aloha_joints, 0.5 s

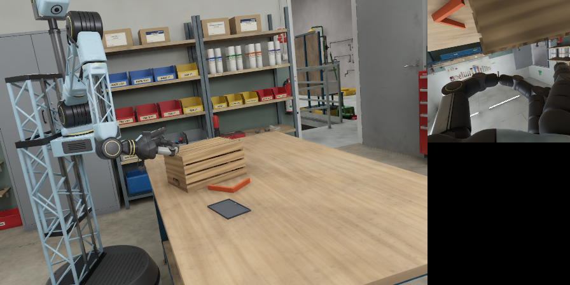R joints 48 44 -6 127 88 83 114, 564 -222 970, 76 62 -19, -56 78 27, 0, tips 0 -12 158, 30 115 165, 0 10 161, -30 114 166. Torso joints 505. Base. Camera 860 -1593 1250, -10 97 -20, 99 7 -13
[0.845, 0.775, -0.096, 2.221, 1.531, 1.450, 1.996, 0.00, 0.000, -0.012, 0.158, 0.030, 0.115, 0.165, 0.000, 0.010, 0.161, -0.030, 0.114, 0.166, 0.505, 0.000, 0.000, 0.000]

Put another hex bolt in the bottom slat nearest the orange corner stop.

[0.849, 0.877, -0.047, 2.200, 1.570, 1.496, 1.987, 0.00, 0.000, -0.011, 0.157, 0.030, 0.115, 0.165, 0.000, 0.008, 0.159, -0.030, 0.119, 0.161, 0.505, 0.000, 0.000, 0.000]
